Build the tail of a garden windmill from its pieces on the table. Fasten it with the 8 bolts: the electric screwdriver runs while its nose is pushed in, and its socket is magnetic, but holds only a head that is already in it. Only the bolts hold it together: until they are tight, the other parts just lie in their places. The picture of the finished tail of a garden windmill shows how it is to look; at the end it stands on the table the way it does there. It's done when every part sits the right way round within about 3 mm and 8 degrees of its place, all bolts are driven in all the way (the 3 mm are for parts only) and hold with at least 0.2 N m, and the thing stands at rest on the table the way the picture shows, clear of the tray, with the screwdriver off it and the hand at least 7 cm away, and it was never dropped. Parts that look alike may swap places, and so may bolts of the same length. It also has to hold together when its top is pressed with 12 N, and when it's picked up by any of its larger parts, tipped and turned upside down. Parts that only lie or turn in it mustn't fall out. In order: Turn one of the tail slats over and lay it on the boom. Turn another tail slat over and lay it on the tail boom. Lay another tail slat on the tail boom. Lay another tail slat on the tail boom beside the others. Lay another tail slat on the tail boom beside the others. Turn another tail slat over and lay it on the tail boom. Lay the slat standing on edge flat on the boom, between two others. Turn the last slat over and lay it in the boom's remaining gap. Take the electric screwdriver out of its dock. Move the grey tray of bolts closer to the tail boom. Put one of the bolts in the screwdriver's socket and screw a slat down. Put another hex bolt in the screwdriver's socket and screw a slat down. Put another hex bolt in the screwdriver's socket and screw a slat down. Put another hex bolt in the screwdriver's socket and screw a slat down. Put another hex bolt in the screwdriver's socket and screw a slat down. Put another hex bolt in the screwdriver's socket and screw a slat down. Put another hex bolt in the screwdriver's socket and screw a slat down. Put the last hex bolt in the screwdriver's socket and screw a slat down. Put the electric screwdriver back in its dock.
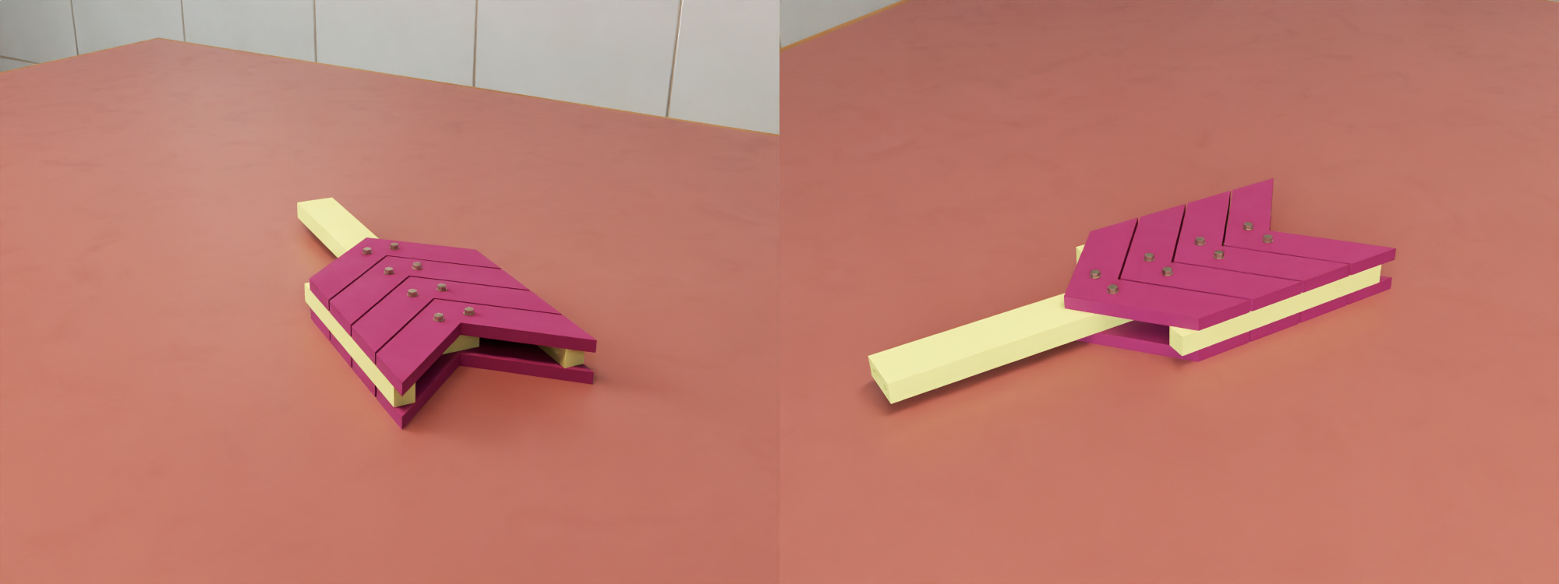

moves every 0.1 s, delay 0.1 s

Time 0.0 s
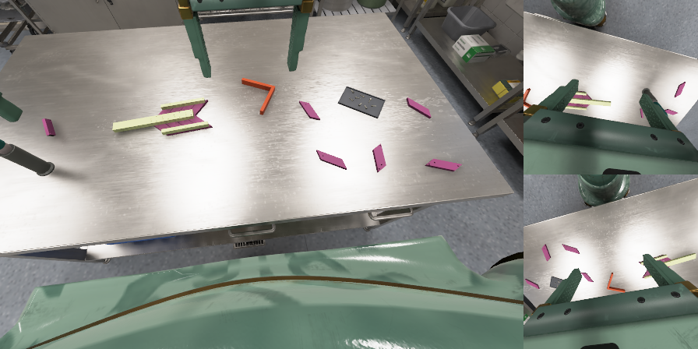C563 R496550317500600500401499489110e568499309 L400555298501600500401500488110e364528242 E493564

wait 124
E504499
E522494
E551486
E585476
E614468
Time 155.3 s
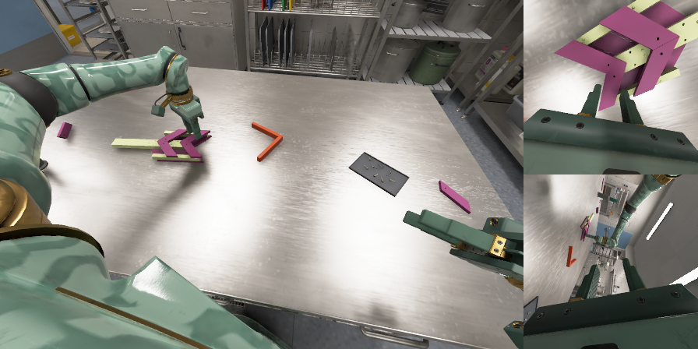C552 R557571285414500552474413457042e621568186 L444614382501600500427501569034e401547324 E531552

L500486499
L500490499
L500494500
hold
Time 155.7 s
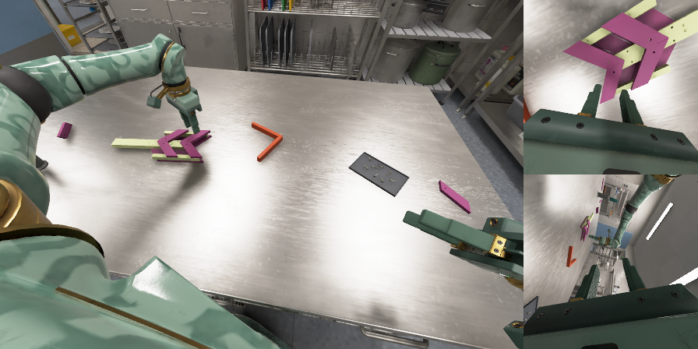C552 R557571285414500552474413457042e621568187 L444608382501600500428501569034e401545324 E531552

hold
hold
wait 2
B500500504
B500500516
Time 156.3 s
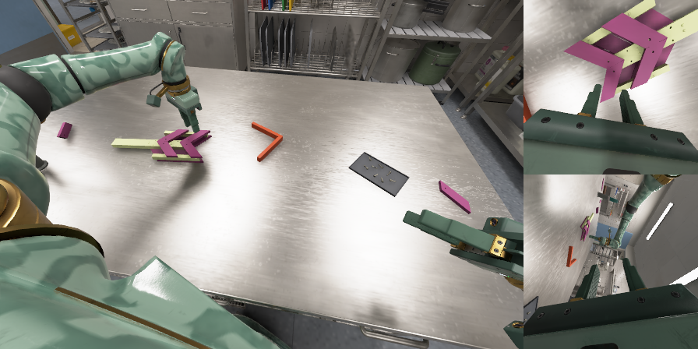C552 R557571285414500552474413457042e621568186 L444608382501600500427501569034e401545324 E531552

B500500533
B500500547
B501500557
B501500563
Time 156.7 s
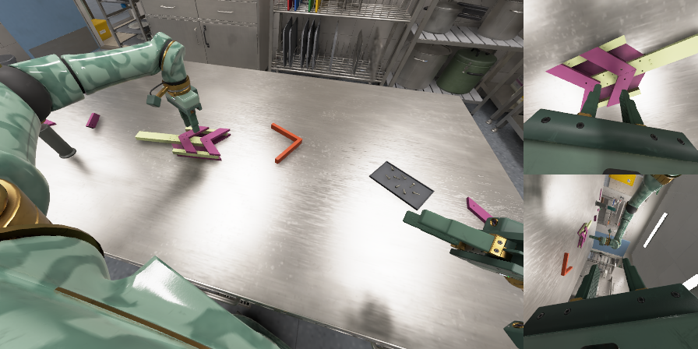C552 R557571285414500552474413457042e621568183 L444608382501600500427501569034e404545326 E531552

B500501563
B500501561
B500500552
B500500537
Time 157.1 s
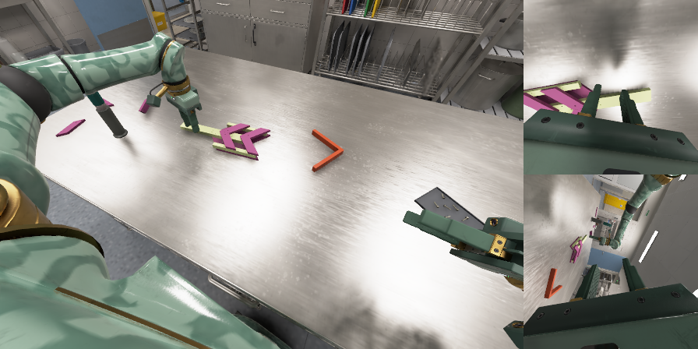C552 R557571285414500552474413457042e621568184 L444608382501600500427501569034e404545326 E531552

B500500519
hold
hold
hold
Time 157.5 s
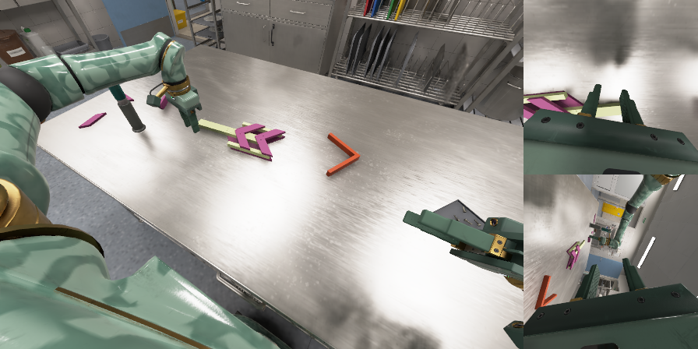C552 R557571285414500552474413457042e621568187 L444608382501600500427501569034e401545324 E531552

hold
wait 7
E498500
E483500
E454500
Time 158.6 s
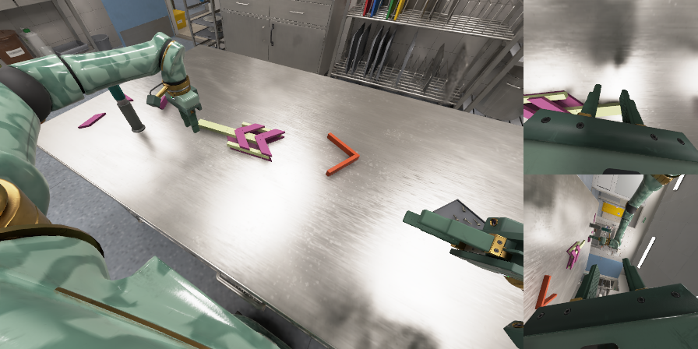C552 R557571286414500551475413457042e621568187 L444608382501600500427501569034e401545324 E531552

E420500
E390500
E374500
E374500
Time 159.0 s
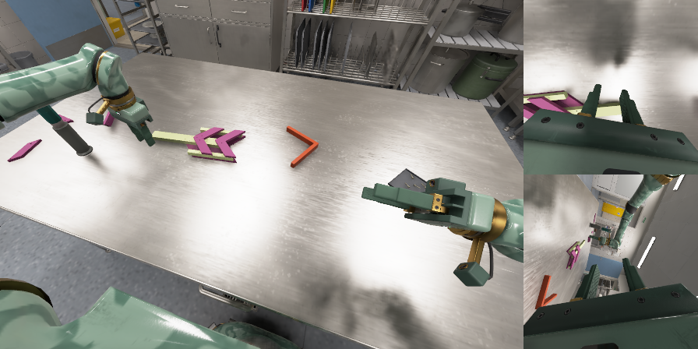C552 R539571300403500525488413452042e629568223 L404608360501600500411501545034e379545292 E514552

E389500
E419500
hold
hold
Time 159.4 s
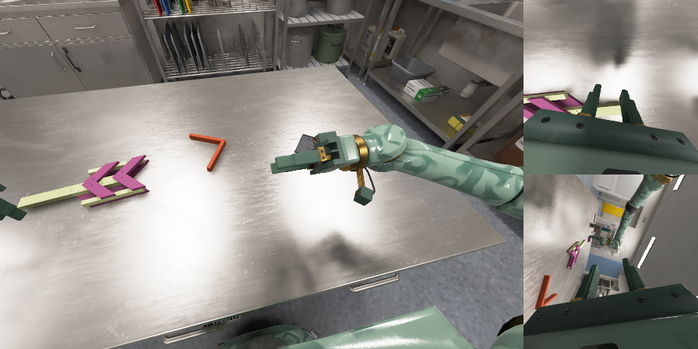C552 R502571310403500475513413452042e618568286 L354608298501600501400501497034e365545227 E486552

hold
hold
hold
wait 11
R501500501500500499514
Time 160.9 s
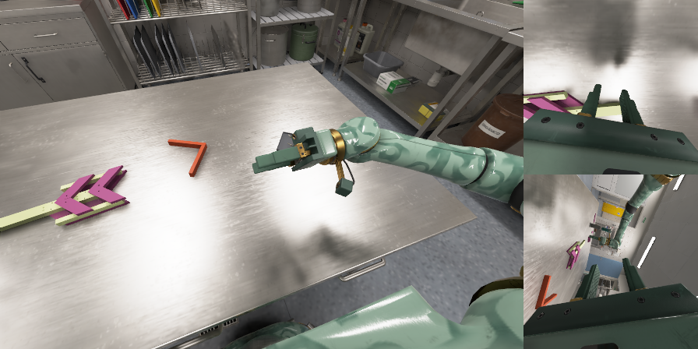C552 R497571310405500469516413453042e614568294 L350608288501600501401501490034e366545217 E482552

R505502504501500497500
R511505509503500494500
R520509516505500490500
R528513523506500486500
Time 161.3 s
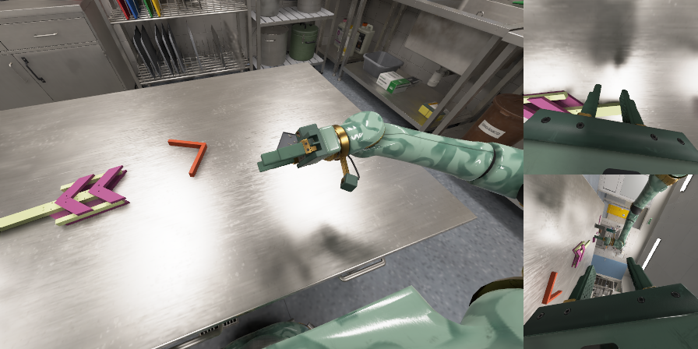C552 R500573313405507469510414450056e615566294 L350608288501600501401501490034e366545217 E482552

R533517528507500483500
R536518531508499481500
R537519532508499480500
R538519532508499479500
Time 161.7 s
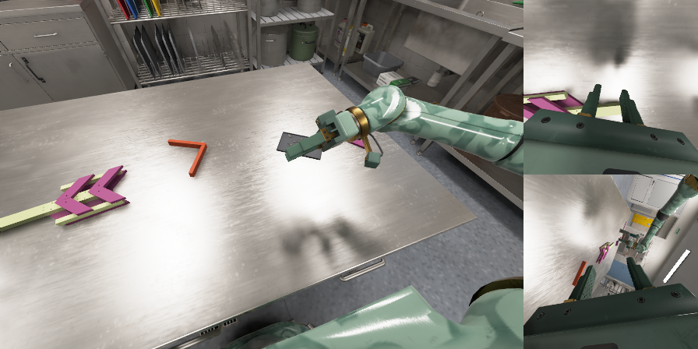C552 R515580326411535471488420441056e619557294 L350608288501600501401501490034e366545217 E482552

R538518531508499479500
R539518531508499480500
R540518530508499480500
R540519531508499479500
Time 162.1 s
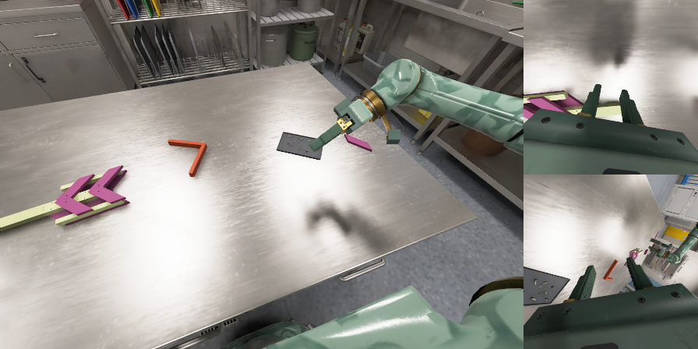C552 R533589340426563476467434432056e618552296 L350608288501600501401501490034e366545217 E482552

R542519533509499478500
R543519534509498478500
R542518534508498478500
R540517533508498479500
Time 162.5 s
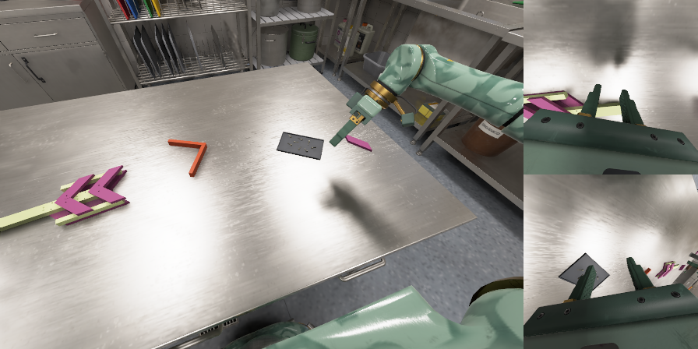C552 R552597355451585484450457425056e616550300 L350608288501600501401501490034e366545217 E482552

R540516533508498479500
R541515534508499479500
R540514534508499480500
R538514532507498481500
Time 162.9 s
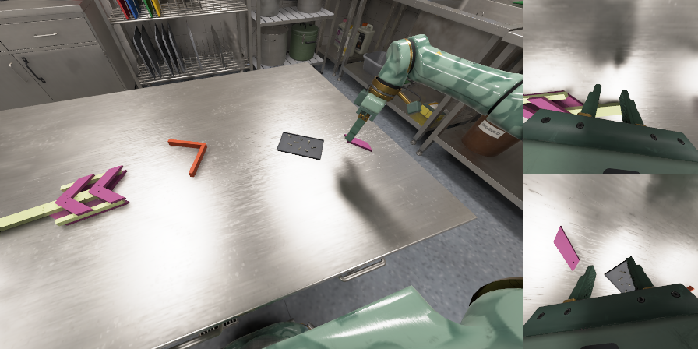C552 R570604369479597493442482420056e610548306 L350608288501600501401501490034e366545217 E482552

R531514526505498485500
R523513520504499489500
R515509512503499494500
R507505506502499497500
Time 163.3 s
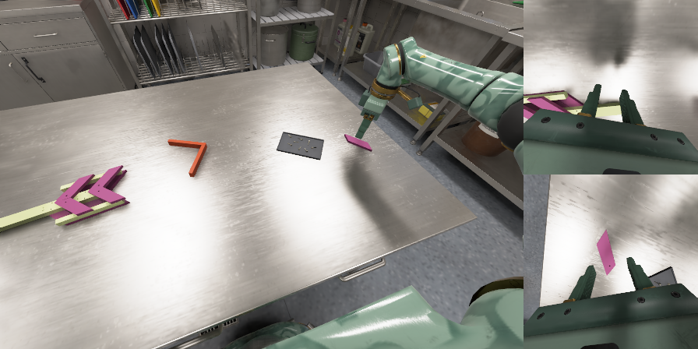C552 R583610380498600499442498419056e604548310 L350608288501600501401501490034e366545217 E482552

R502502502
hold
hold
hold
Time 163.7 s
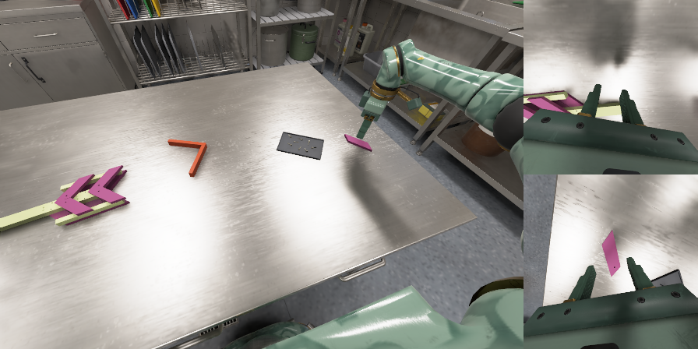C552 R584611381500600500442500418056e603548311 L350608288501600501401501490034e366545217 E482552

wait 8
R501501499500500500484
R500503499
R500507499
R499512498500499500500
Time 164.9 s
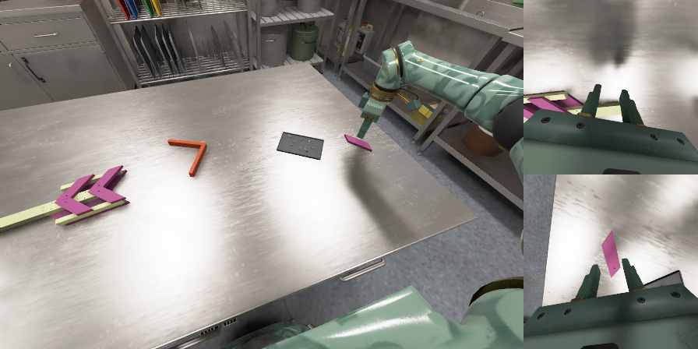C552 R584612381500600500442500418040e603549311 L350608288501600501401501490034e366545217 E482552

R499514498
R499515499
R500514499
R500510499
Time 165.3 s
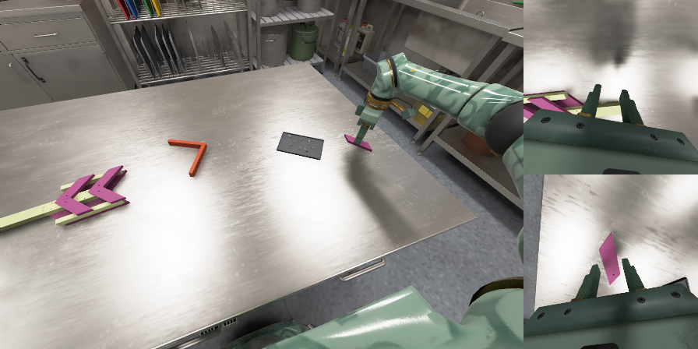C552 R583619380500600500443499418040e602552311 L350608288501600501401501490034e366545217 E482552

R500507499
R500504500
R500502500
hold
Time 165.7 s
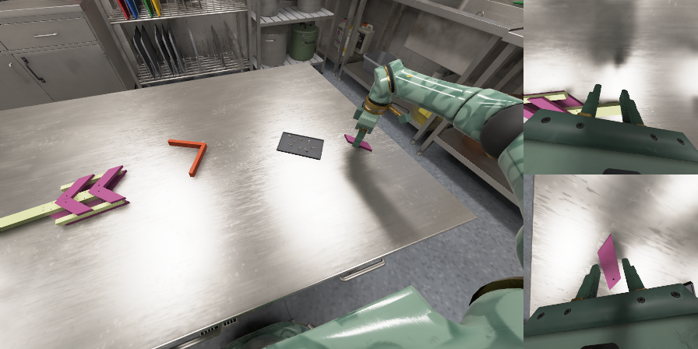C552 R583622380500600500443500418040e602553311 L350608288501600501401501490034e366545217 E482552

hold
R501499499500499500460
hold
R500500500500500500500
R500500500
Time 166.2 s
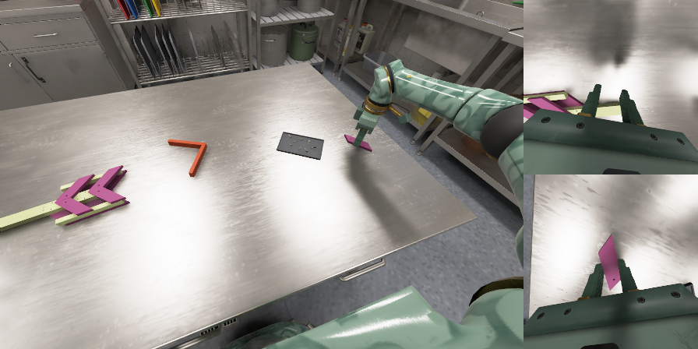C552 R583622380500600500444500417027e602553311 L350608288501600501401501490034e366545217 E482552

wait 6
R500499500
R500496500
R500491499
R500485499
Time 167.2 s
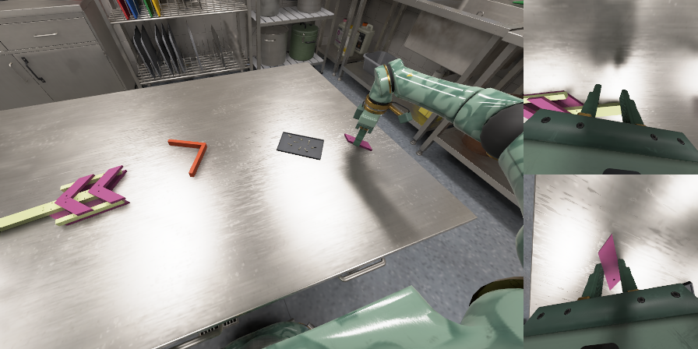C552 R583621380500600500443500418027e602553311 L350608288501600501401501490034e366545217 E482552

R501481500
R501481500
R500483499
R500488499
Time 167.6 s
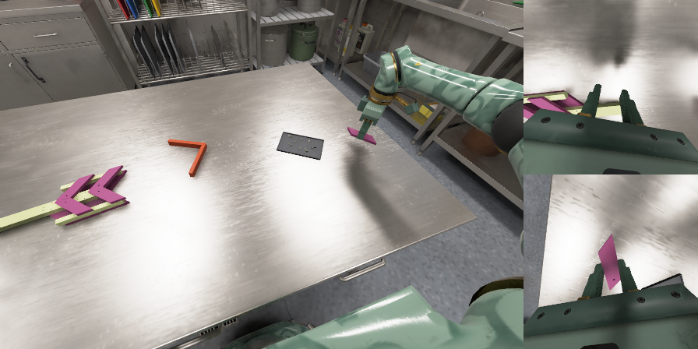C552 R583613380500600500443500418027e603550311 L350608288501600501401501490034e366545217 E482552

R500493500
R500497499
hold
hold
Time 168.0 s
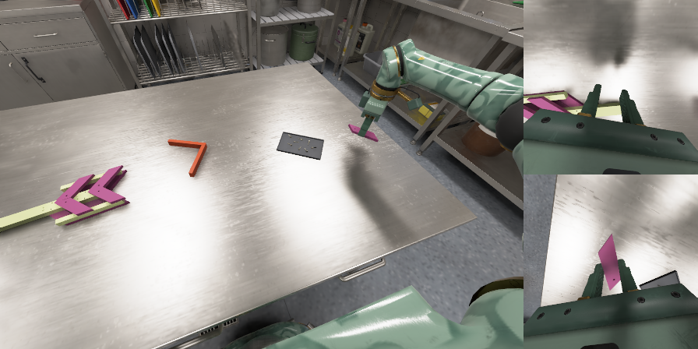C552 R583610380500600500443500418027e604548311 L350608288501600501401501490034e366545217 E482552

hold
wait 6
L502496501500503500500
L503492502501507500500
L507485505501514500500
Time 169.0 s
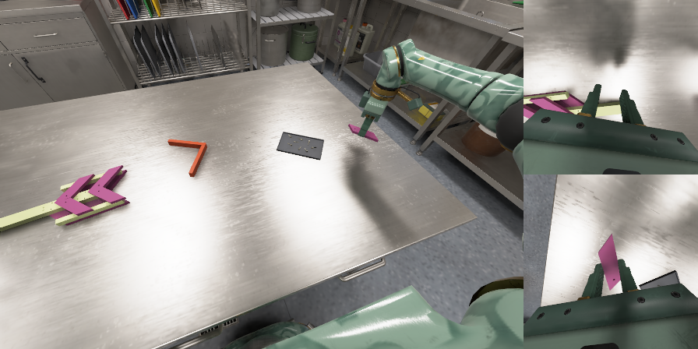C552 R583610380500600500443500418027e604548311 L350607289501600501400501493034e366545218 E482552

L511477508502522499500
L515469510503530499500
L519461511503537499500
L521457511503540500500
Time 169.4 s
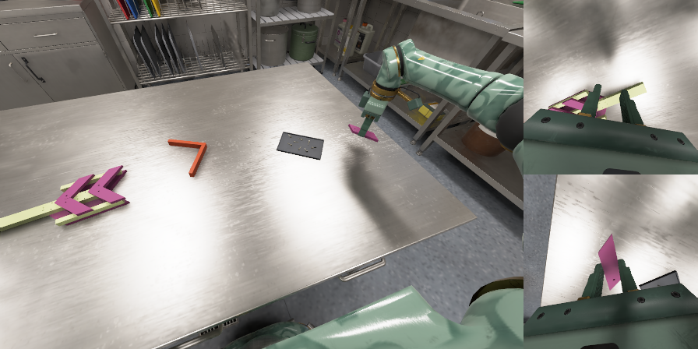C552 R583610380500600500443500418027e604548311 L356595292503600504405502531034e366542218 E482552

L521455511504542500500
L520457509504542500500
L519460507504541501500
L520461506504542501500
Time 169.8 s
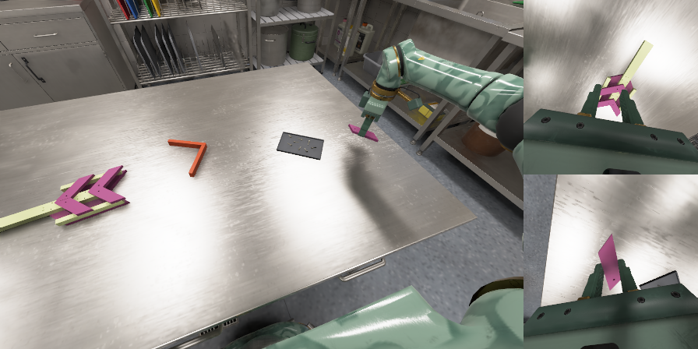C552 R583611380500600500443500418027e604548311 L365576297506600507443498582034e366536221 E482552

L521460506505545502500
L521463505505547502500
L522466504505548503500
L522472502505547503500
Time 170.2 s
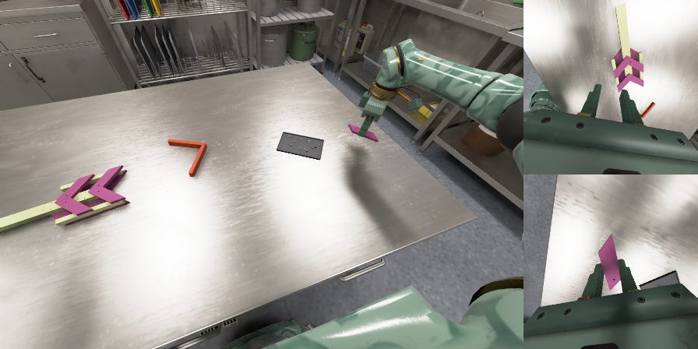C552 R583611380500600500443500418027e604548311 L374559299509599509509490599034e367528225 E482552

L521476500505545503500
L521479499505545504500e504484502
L521481499505547504500
L520482498505547504500
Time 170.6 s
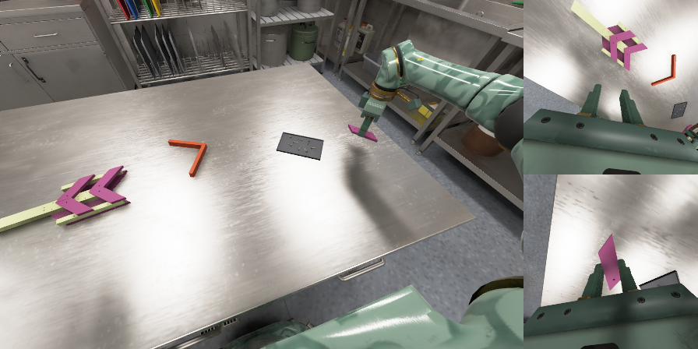C552 R583611380500600500443499418027e603549311 L384550300510599510572486568034e369522227 E482552

L518484498505545504500
L518484497505544504500
L519484494505546504500
L519484493505547505500
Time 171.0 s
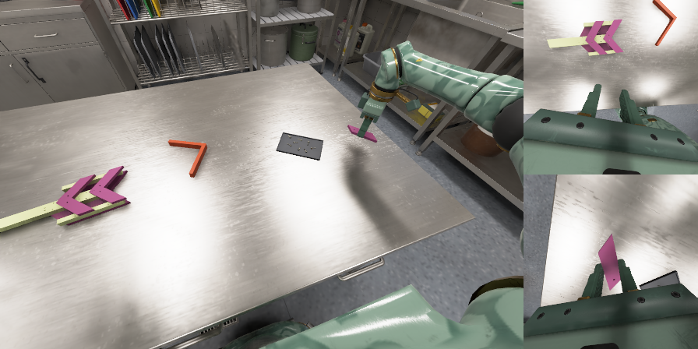C552 R583612380500600500443499418027e603549311 L392543299511599510599489503034e371517228 E482552

L518485492504547505500
L517486491504545505500
L517487490504544504500
L515489489503544504500
